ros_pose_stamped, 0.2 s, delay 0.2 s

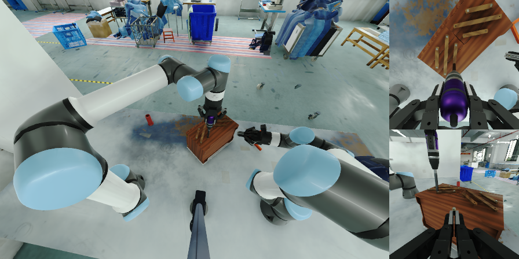R 388 -199 230, 17 97 -15, 98 -18 0, 2. L 354 -5 365, 0 1 -100, 0 -100 -1, 35. Camera -87 11 856, 60 9 -80, 15 -99 0
right_pose: {position: {x: 0.3880, y: -0.1988, z: 0.2305}, orientation: {x: -0.584, y: -0.486, z: -0.498, w: 0.418}}
right_gripper: {position: 0.0018}
left_pose: {position: {x: 0.3542, y: -0.0054, z: 0.3653}, orientation: {x: -1.000, y: 0.001, z: 0.002, w: 0.004}}
left_gripper: {position: 0.0355}

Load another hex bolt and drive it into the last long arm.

right_pose: {position: {x: 0.3879, y: -0.1988, z: 0.2305}, orientation: {x: -0.584, y: -0.486, z: -0.498, w: 0.418}}
right_gripper: {position: 0.0000}
left_pose: {position: {x: 0.3539, y: -0.0053, z: 0.3695}, orientation: {x: -1.000, y: 0.001, z: 0.003, w: 0.003}}
left_gripper: {position: 0.0257}
